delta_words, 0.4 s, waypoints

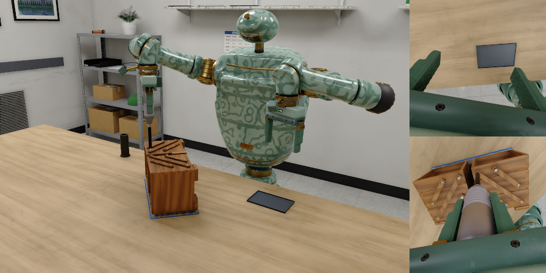R -189 298 1190, 0 100 0, -23 0 97, 34. L 243 353 1006, 0 100 1, -63 0 78, 100. Base. Camera 626, 1 32 95, 100 -2 0

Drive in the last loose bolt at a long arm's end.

R down 4 tipaway 0 close 9 L right 0 tipaway 0 B500500500
